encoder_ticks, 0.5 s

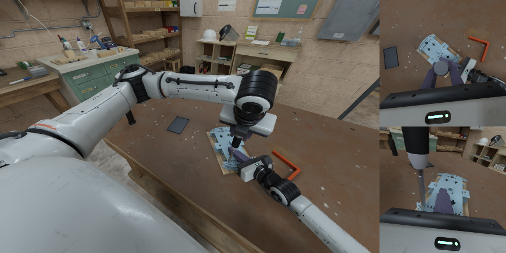R joints 43 26 -73 85 -138 11 8, 564 79 54, 54 77 -35, 82 -57 0, 0. L joints 88 25 -81 110 63 -97 85, 507 67 217, 47 3 -88, 7 -100 0, 34. Torso joints 345. Base. Head 33 43. Camera 139 45 559, 61 40 -68, 54 -84 0
2541,2339,1214,3018,474,2178,2136,0,3050,2330,1125,3297,2761,949,3020,34,345,0,0,2048,2423,2537

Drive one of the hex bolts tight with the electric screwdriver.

2542,2338,1211,3015,476,2182,2136,1,3048,2334,1125,3297,2759,951,3016,24,344,0,0,2048,2423,2537
